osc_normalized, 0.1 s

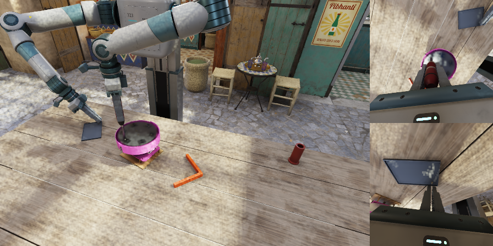R 403 -171 35, -26 47 -84, -88 -48 0, 5. L 584 130 248, -1 -1 -100, -82 -58 1, 30. Base. Camera 1125 577 698, -76 -26 -59, -33 94 2

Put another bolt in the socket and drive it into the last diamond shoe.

[0.000, 0.000, 0.000, 0.000, 0.000, 0.000, 0.88, 0.000, 0.000, 0.000, 0.000, 0.000, 0.000, 0.69, 0.000, 0.000, 0.000]
